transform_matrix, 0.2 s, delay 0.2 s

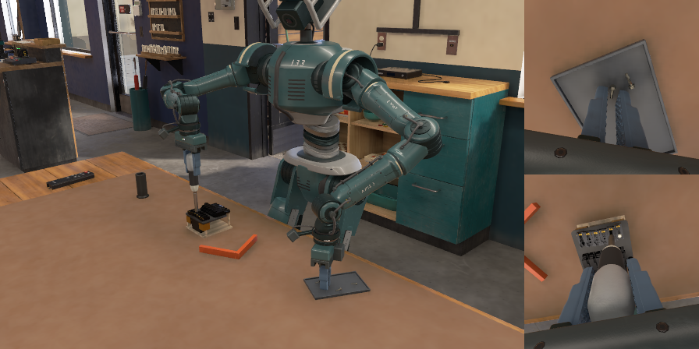R 414 -113 204, 0 1 -100, 3 -100 -1, 34. L 363 420 15, 0 0 -100, -87 -49 0, 11. Base. Camera 1211 1233 722, -59 -74 -33, -77 63 -3
right matrix: 0.999 0.032 -0.004 0.414 0.032 -0.999 0.011 -0.113 -0.004 -0.012 -1.000 0.204; gripper: 0.034
left matrix: 0.489 -0.872 0.003 0.363 -0.872 -0.489 -0.003 0.420 0.004 -0.001 -1.000 0.015; gripper: 0.011
base: 0.000 0.000 0.000

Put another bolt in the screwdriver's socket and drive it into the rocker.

right matrix: 1.000 0.024 0.002 0.413 0.024 -1.000 0.002 -0.112 0.002 -0.002 -1.000 0.200; gripper: 0.000
left matrix: 0.488 -0.873 0.003 0.363 -0.873 -0.488 -0.004 0.420 0.005 -0.001 -1.000 0.015
